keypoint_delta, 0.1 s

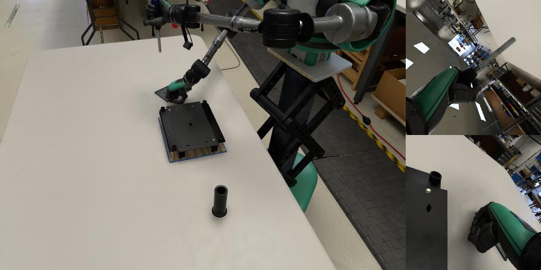R -115 825 1088, -3 100 1, -96 -4 29, 0, tips 18 40 105, 19 53 107, 7 43 72, -10 40 64, -21 39 58. L -226 432 1081, -100 7 -4, 3 -14 -99, 0, tips 35 -64 103, 20 -38 67, 5 -37 67, -9 -33 63, -22 -32 60. Base. Camera 819, 0 68 73, 100 -1 0

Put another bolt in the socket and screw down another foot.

R501498501502501500502501500t501504498i501495498m500500497r500500497l501501497 L500499500500501500500501500t500499499i501493492m500491492r498490491l500490486 B500500500
